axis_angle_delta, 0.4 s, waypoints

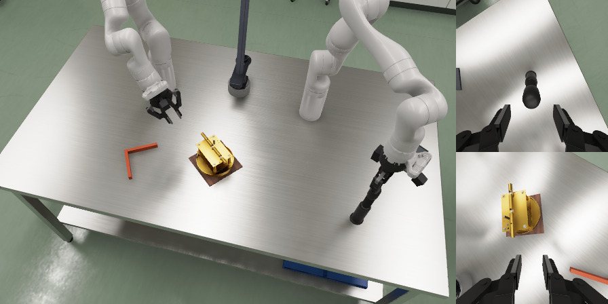R 378 -155 216, 8 41 -91, 67 -69 -25, 30. L 508 555 270, 4 3 -100, 87 -50 2, 60. Camera 1139 257 1235, -54 -15 -83, -25 97 -1

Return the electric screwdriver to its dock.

right position: 0.9 -5.3 4.3; rotation: -0.98 0.22 0.03 12.8
left position: -0.1 0.0 1.3; rotation: -0.47 0.88 -0.05 0.3
